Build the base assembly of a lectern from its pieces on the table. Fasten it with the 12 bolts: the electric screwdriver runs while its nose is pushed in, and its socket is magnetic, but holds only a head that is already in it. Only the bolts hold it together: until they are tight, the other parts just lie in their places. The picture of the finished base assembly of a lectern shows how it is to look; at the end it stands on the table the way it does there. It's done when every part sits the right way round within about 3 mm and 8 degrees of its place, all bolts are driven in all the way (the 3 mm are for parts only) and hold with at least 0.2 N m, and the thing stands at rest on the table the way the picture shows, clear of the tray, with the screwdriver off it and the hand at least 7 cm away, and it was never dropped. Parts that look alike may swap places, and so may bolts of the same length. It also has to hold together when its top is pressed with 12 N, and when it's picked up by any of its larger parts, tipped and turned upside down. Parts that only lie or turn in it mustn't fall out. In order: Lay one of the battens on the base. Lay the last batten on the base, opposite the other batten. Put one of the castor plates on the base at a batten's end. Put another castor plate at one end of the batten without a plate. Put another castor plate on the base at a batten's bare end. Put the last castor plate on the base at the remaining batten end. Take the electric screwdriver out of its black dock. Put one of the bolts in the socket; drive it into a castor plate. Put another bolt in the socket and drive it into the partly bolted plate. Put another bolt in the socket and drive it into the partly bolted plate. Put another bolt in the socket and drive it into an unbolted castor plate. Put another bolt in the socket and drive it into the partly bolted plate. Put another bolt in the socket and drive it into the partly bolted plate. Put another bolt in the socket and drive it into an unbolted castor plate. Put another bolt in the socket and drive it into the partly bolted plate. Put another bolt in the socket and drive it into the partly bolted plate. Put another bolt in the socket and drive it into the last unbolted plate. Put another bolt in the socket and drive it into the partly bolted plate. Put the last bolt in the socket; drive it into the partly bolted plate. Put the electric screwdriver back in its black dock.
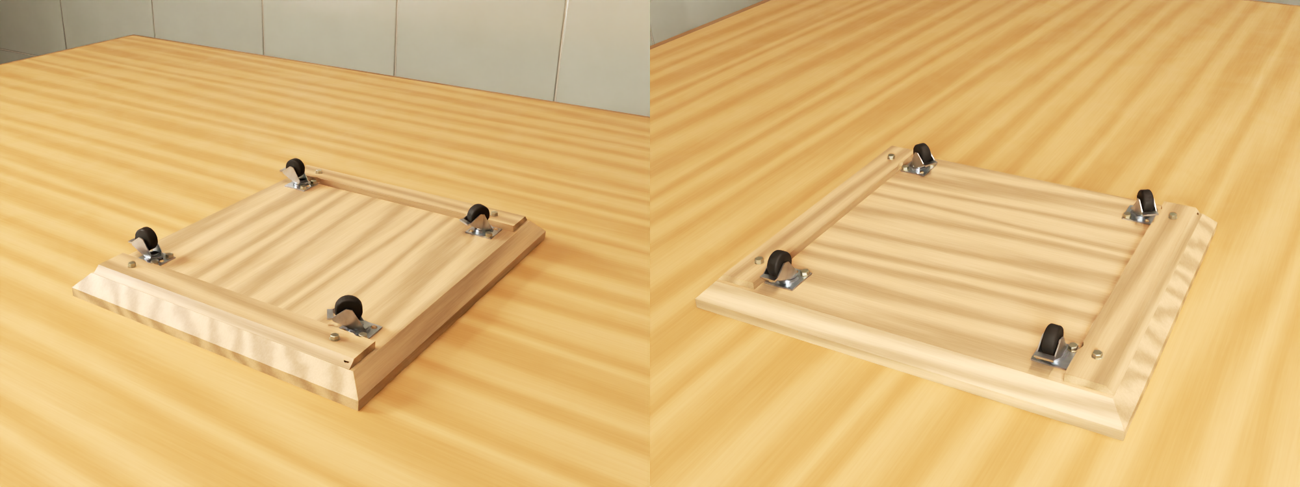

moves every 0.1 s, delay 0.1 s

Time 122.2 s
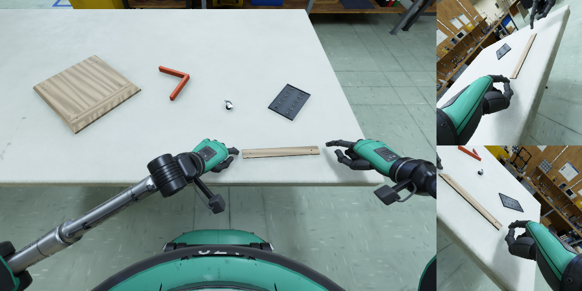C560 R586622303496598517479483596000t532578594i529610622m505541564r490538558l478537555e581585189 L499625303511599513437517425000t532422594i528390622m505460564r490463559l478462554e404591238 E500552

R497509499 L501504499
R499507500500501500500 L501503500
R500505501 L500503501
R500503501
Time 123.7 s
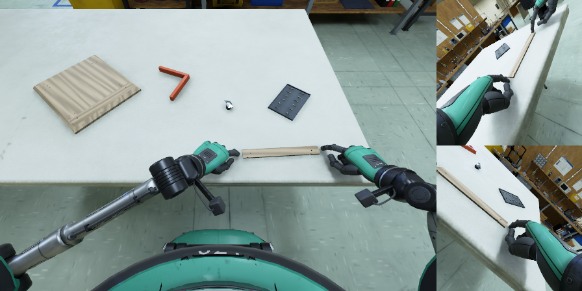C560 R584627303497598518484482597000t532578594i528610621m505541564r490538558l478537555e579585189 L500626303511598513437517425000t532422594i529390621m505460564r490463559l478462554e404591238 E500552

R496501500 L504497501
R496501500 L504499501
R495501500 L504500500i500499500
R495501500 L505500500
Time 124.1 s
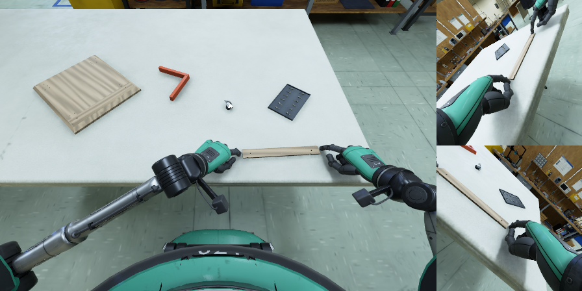C560 R583626303497598518484482597000t532578594i528610621m505541564r490538558l478537555e578586189 L501626304511599513437517425000t532422594i529392622m505460564r490463559l478462554e406592239 E500552

R496501500 L504500500i500498499
R497501500i502499500 L503500500
hold
Ri504499500
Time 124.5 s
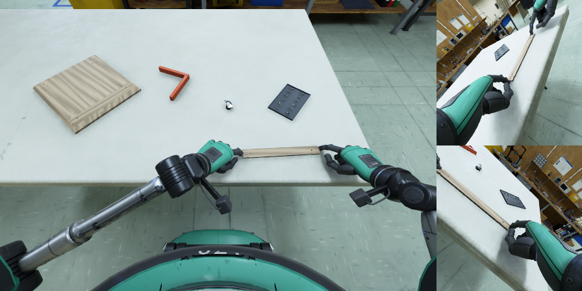C560 R582626303497598518484482597000t532578594i527610621m505541564r490538558l478537555e577586189 L503626304511599513437517424000t532422594i528392622m505460564r490463559l478462554e407593239 E500552

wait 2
Li502497499
Ri505499501
R498501499499499501500 L500500500500501499500
R499502499499499505500 L500501500500501496500i503496499
R499502500498499510500i505499500 L500502499500500493500
R499502500498498513500i505500500 L501503499500500491500i503495498
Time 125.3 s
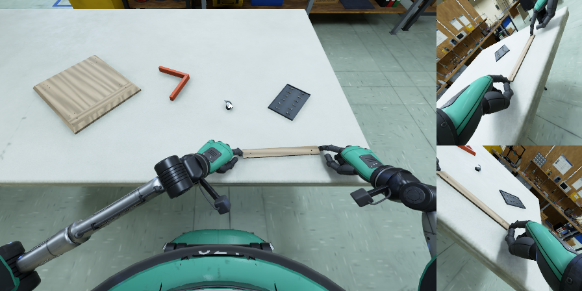C560 R582627303492598518486481597000t532578594i528610622m505541564r490538558l478537555e578586189 L502626304515598513437519425000t532422594i528392622m505460564r490463559l478462554e406592237 E500552

R500501500499498513500 L501502500501500491500i503494498
R499499500499499512500i506500499 L501502501501500492500
R499497500499499511500i505498500 L501500500501501493500i504493497
R498496501i506499499 L501498500500501495500i504494497
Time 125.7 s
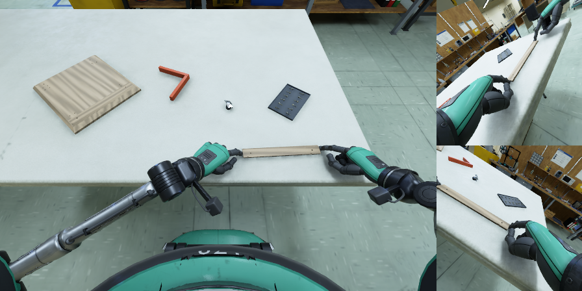C560 R582627303474595516489481598000t532578594i528610622m505541564r490538558l478537555e581585190 L503627304526596514441527424000t532422594i527392623m505460564r490463559l478462554e403590234 E500552

R498496501500498502500 L501496500
Li504494497
Li505493497
R497499500
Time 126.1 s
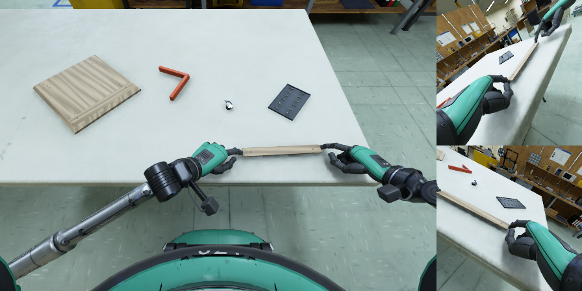C560 R582626303471594516490480598000t532578594i529609621m505541564r490538558l478537555e581585191 L503626304529595514441529424000t532422594i528391622m505460564r490463559l478462554e402590234 E500552

Ri504499500 Li505493497
hold
Ri504499501
Ri505499501
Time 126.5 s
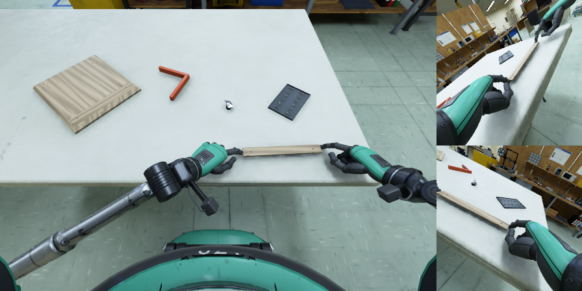C560 R582625303471594516490480598000t532578594i529609621m505541564r490538558l478537555e581585191 L503626304529595514442529424000t532422594i528391622m505460564r490463559l478462554e402590234 E500552

Li505493497
Ri505500500
R497496500 L503495499
R496488502500499501500i505501499 L504487496500500500500
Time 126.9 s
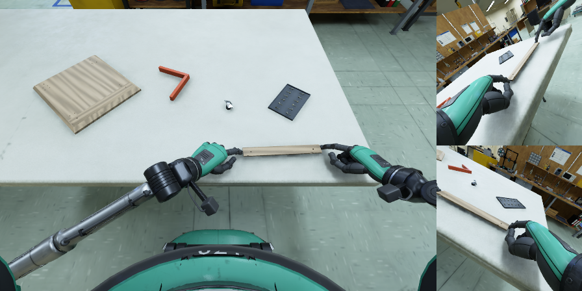C560 R582625303471594516490481598000t532578594i528609622m505541564r490538558l478537555e581585191 L503626304529595514442529424000t532422594i528390622m505460564r490463559l478462554e402590234 E500552

R495481510500500501500i506501499 L504481498500498500500i506493496
R493479526500500501500 L505479507500496500500
R491482540499501501500 L505481517500495500500
R490489548499501502500i506498500 L505486525500494500500
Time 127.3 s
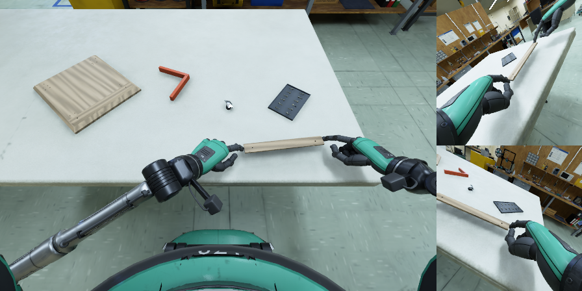C560 R580618311470594517493480598000t532578594i528612621m505541564r490538558l478537555e586588200 L504619305528595516446529421000t532422594i529391621m505460564r490463559l478462554e405592235 E500552

R490494549500501502500 L504490528500494500500
R490494549500501501500i506496501 L504492528501495500500
R489493549500501501500i506495501 L504493529501495500500i504493497
R489493548500501501500 L504494531500495500500i504493497e515502521
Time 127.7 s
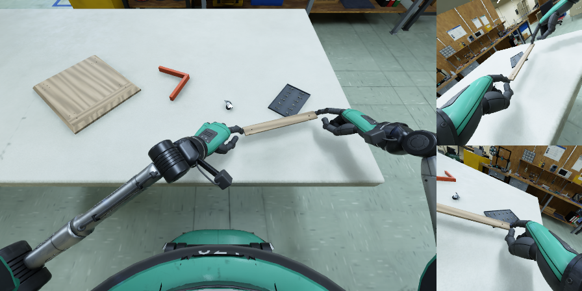C560 R577615332468593517498482598000t532578594i529613620m505541564r490538558l478537555e589592221 L504615317526595518453529417000t532422594i530391621m505460564r490463559l478462554e412595241 E500552

R490494548500501501500i506495502 L505494532500496500500
R491496548499501500500 L505495532501496500500
R490497547499501500500 L505497533501496500500i504492497
R490498547500501500500i505493502 L505497533500496500500
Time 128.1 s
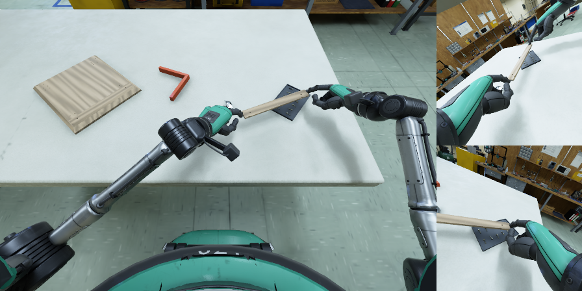C560 R574614353468593516502484599000t532578594i530613620m505541564r490538558l478537555e588592242 L505614330525595520460529413000t532422594i529391621m505460564r490463559l478462554e419595250 E500552

R490499547e486494545 L504497533500496499500
R490498546501500499500i504492502 L504498534501496499500i503492496
R490497546501501499500i504492502 L504499535501496500500i503492496
R491497546501501498500 L505499536500497500500
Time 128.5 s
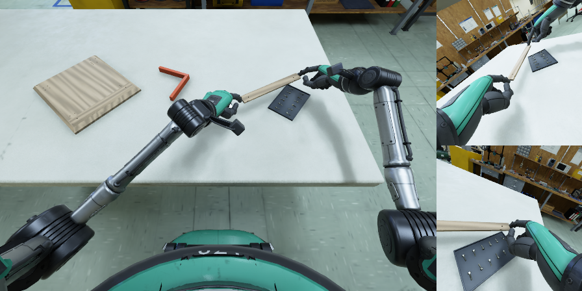C560 R571613373468593516505484599000t532578594i530611621m505541564r490538558l478537555e583588261 L507614344524595522466529411000t532422594i529391622m505460564r490463559l478462554e426594258 E500552

R492498542501500498500i503493502 L505499533500497500500
R493498533501500499500 L504498526501498500500
R494498521501500499500i503493503 L503498518501499500500i504491496
hold
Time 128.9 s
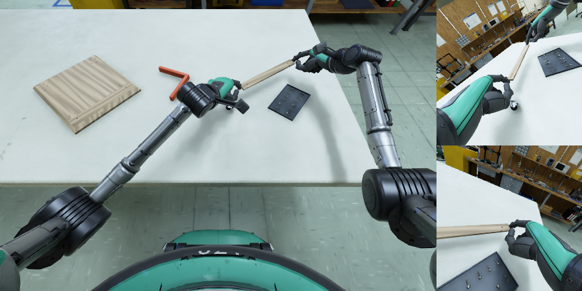C560 R569612389470594517507484598000t532578594i530610621m505541564r490538558l478537555e578581274 L508614357523595523470529409000t532422594i529390621m505460564r490463559l478462554e431592264 E500552

R497499501i502493503 L502498502
hold
Li503493497
Ri503494502
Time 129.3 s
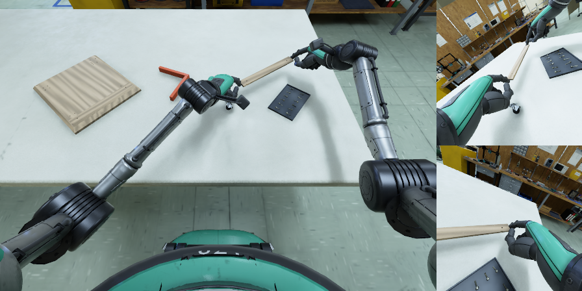C560 R569612391470594518508484598000t532578594i529610622m505541564r490538558l478537555e578580275 L508614358522595523470529409000t532422594i529389621m505460564r490463559l478462554e431592265 E500552

Ri503493502
R497500499
Ri503493501 B500502500
Ri503495501 B501509502
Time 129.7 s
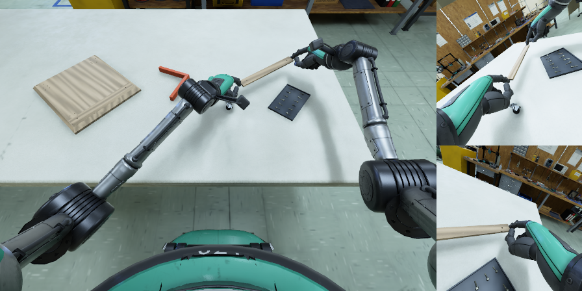C560 R569612391470594518508483598000t532578594i529609622m505541564r490538558l478537555e577580275 L508614358522595523470529409000t532422594i528389621m505460564r490463559l478462554e431592264 E500552

Ri503495501 B502520505
Li504494497 B504532507
B505543509
B506551511
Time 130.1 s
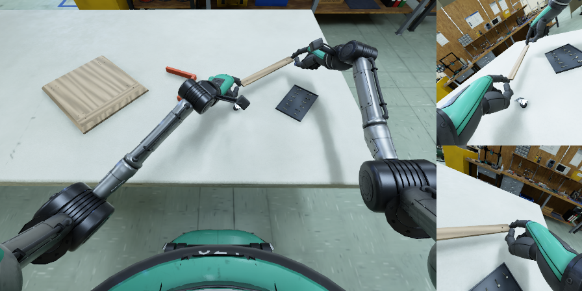C560 R569612391470594518508483598000t532578594i529610621m505541564r490538558l478537555e574581275 L507614358522595523470529409000t532422594i529390621m505460564r490463559l478462554e428592265 E500552

L500498501 B506558513
Ri502495502 B506562514
B507564514
B507565514
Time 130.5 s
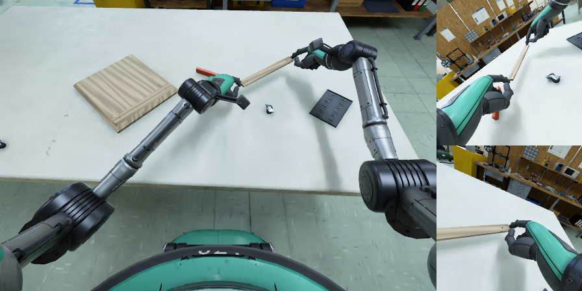C560 R569612391470594518508484598000t532578594i529610621m505541564r490538558l478537555e574580275 L508614358522595523470529409000t532422594i529390621m505460564r490463559l478462554e428592265 E500552

B506563513
B506557512
Ri503494502 B506549511
Li503493496 B504540509
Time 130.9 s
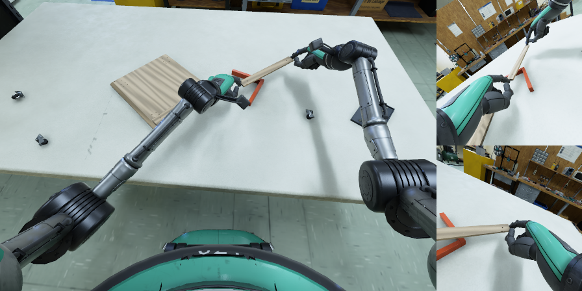C560 R569612391471594518507483598000t532578594i529610621m505541564r490538558l478537555e576581275 L508614358523595523470529409000t532422594i529390621m505460564r490463559l478462554e430592265 E500552

B503530507
B502518504
Li503495498 B501508502
Ri503494501 Li503495498 B502509502
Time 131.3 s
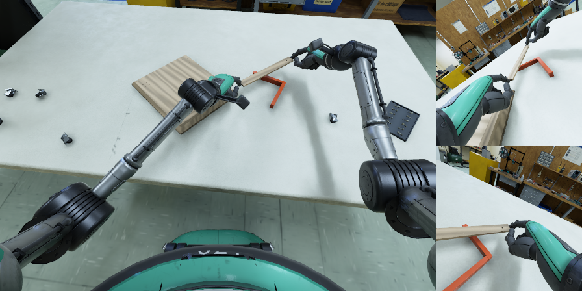C560 R570612391471594518507484598000t532578594i529610622m505541564r490538558l478537555e579580275 L508614358523595523470529409000t532422594i529390620m505460564r490463559l478462554e432592264 E500552

B505518504
B507530507
L495499502500500499500 B509541510
Ri503494502 B511550512
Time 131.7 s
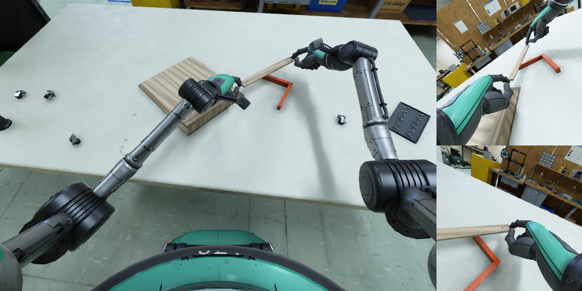C560 R569612391470594518508484598000t532578594i529609621m505541564r490538558l478537555e574581275 L507614358522595523470529409000t532422594i529391621m505460564r490463559l478462554e428592265 E500552

Li502495498 B513556513
B514560514
B514563515
Ri503495502 L501499501 B514563515
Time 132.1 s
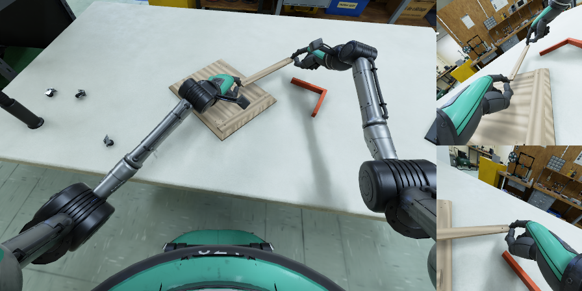C560 R569612391470594518507484598000t532578594i529608622m505541564r490538558l478537555e573581276 L508614358522595523471529409000t532422594i529391621m505460564r490463559l478462554e427592265 E500552

B514561515
Ri503496501 Li503495499 B513557514
B511550512
Ri503496501 Li503493498 B509540509
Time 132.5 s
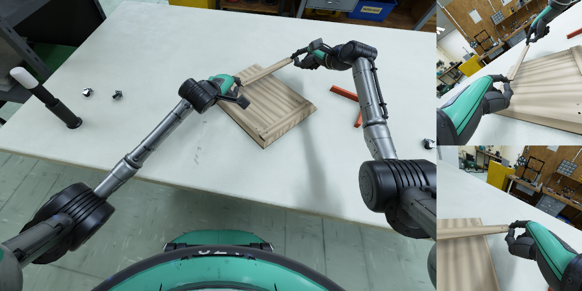C560 R569612391471594518507484598000t532578594i529609622m505541564r490538558l478537555e576580275 L508614358523595523471529409000t532422594i528392622m505460564r490463559l478462554e430592265 E500552

Li503492497 B507530507
B505519505
Li503494497
hold
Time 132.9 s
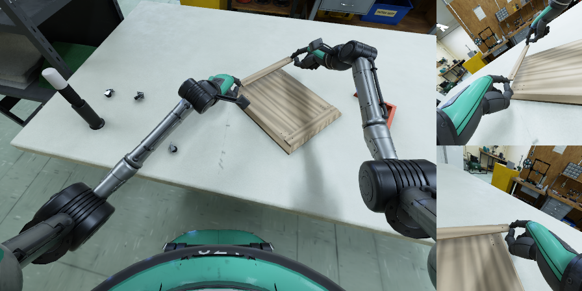C560 R569612391471594518507484598000t532578594i529610621m505541564r490538558l478537555e579580274 L508614358523595523471529409000t532422594i528390622m505460564r490463559l478462554e433592264 E500552

hold
L502498500i504492496
hold
hold
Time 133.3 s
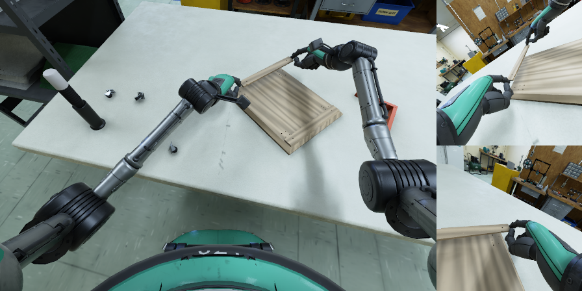C560 R569612391470594518507483598000t532578594i529610621m505541564r490538558l478537555e577581275 L508614358522595523471529409000t532422594i528391622m505460564r490463559l478462554e432592265 E500552

hold
hold
hold
hold
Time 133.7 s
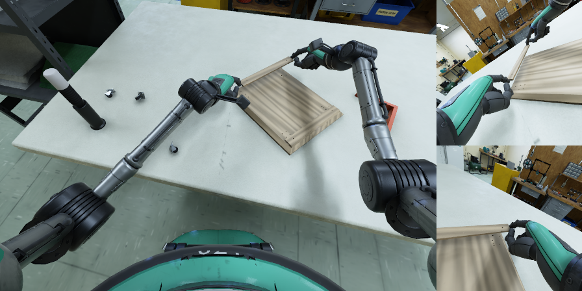C560 R569612391470594518508483598000t532578594i529610621m505541564r490538558l478537555e577581275 L508614358522595523471529409000t532422594i529390621m505460564r490463559l478462554e432592265 E500552

Ri503494502 Li504493497
hold
R495502499 L499500500
R490505499 L494503499
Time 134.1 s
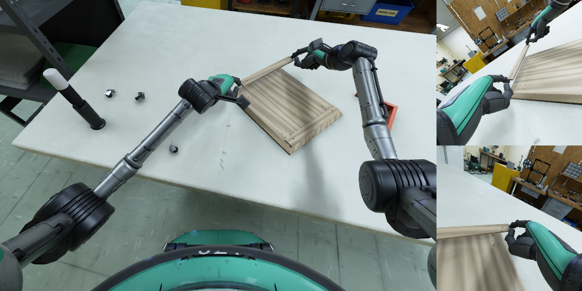C560 R569612391470594518508483598000t532578594i529610621m505541564r490538558l478537555e577581274 L508614358522595523471529409000t532422594i529389621m505460564r490463559l478462554e431592264 E500552

R487508499 L492507499
R488511499 L493511500
R492513499 L496513500
R496513499 L500511501
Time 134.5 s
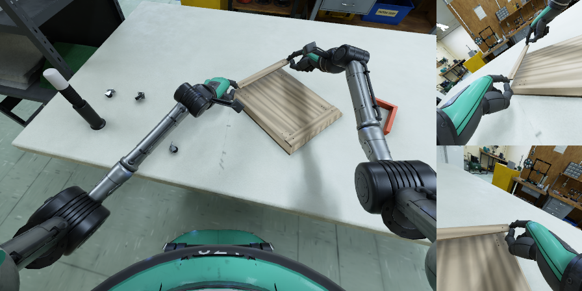C560 R565616391470594518508483598000t532578594i529610621m505541564r490538558l478537555e576582274 L504618358522595523471529409000t532422594i529389621m505460564r490463559l478462554e429593262 E500552

R498512499 L502509501
R497509499 L502507500
R497505499 L502504500
hold
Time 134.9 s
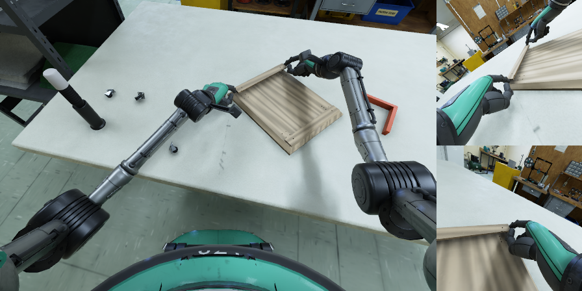C560 R565620391470594518508483598000t532578594i529610621m505541564r490538558l478537555e575582274 L504622358522595523471529409000t532422594i529389621m505460564r490463559l478462554e429593261 E500552

Li503494496
hold
Ri502494502 Li503495497
Li503495498
